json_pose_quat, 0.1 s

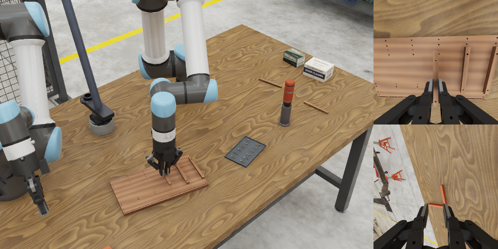R 425 -425 214, 54 -8 -84, -80 26 -54, 30. L 421 -2 70, 0 -5 -100, 29 96 -5, 8. Camera 1312 -627 1140, -60 49 -63, 65 76 -2
{"right": {"position": [0.425, -0.425, 0.214], "rotation": [0.199, -0.576, 0.767, -0.201], "gripper": 0.030}, "left": {"position": [0.421, -0.002, 0.070], "rotation": [0.002, 0.148, 0.989, -0.025], "gripper": 0.008}}

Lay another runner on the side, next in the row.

{"right": {"position": [0.435, -0.479, 0.210], "rotation": [0.179, -0.495, 0.830, -0.186], "gripper": 0.033}, "left": {"position": [0.418, 0.002, 0.051], "rotation": [-0.001, 0.137, 0.991, 0.001], "gripper": 0.000}}
